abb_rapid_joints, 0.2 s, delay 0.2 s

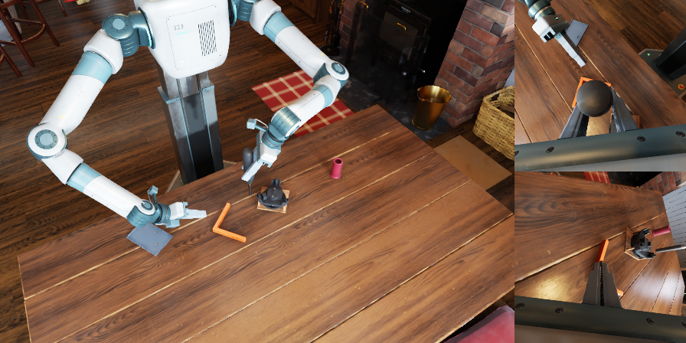R joints 63 54 -103 89 136 -42 25, 520 -215 83, -8 75 -66, 49 60 63, 2. L joints 65 22 -71 94 91 -82 -52, 550 -37 248, -24 -43 -87, -87 49 0, 37. Torso joints 834. Base. Camera 1318 -409 1220, -58 31 -75, 49 87 -2
T_ROB_R: MoveAbsJ [62.8,54.0,-103.0,89.3,135.6,-41.8,24.7], vmax, fine, tool0;
T_ROB_R: g_MoveTo 1.7;
T_ROB_L: MoveAbsJ [65.4,21.8,-71.1,94.5,90.6,-81.6,-52.2], vmax, fine, tool0;
T_ROB_L: g_MoveTo 36.8;
Set_torso [834.1];
Set_base [0.0,0.0,0.0];

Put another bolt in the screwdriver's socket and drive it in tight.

T_ROB_R: MoveAbsJ [52.0,45.9,-89.9,78.6,148.5,-49.3,46.0], vmax, fine, tool0;
T_ROB_R: g_MoveTo 0.0;
T_ROB_L: g_MoveTo 0.0;
Set_torso [835.4];
Set_base [0.0,-0.1,0.0];
